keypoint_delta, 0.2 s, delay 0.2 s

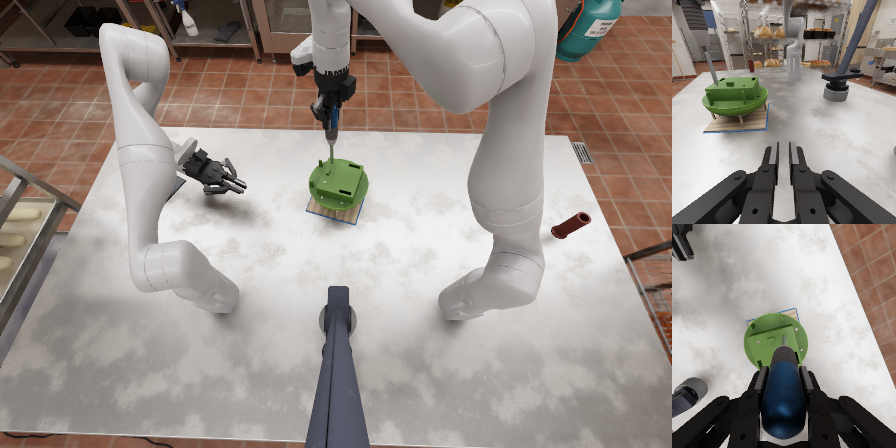R -11 502 548, -1 100 -1, 54 1 84, 34. L -294 687 467, 90 27 -36, -37 1 -93, 11. Camera 805, 0 90 44, 100 0 0

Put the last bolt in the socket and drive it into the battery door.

R500508500518501528482500472 L500500500
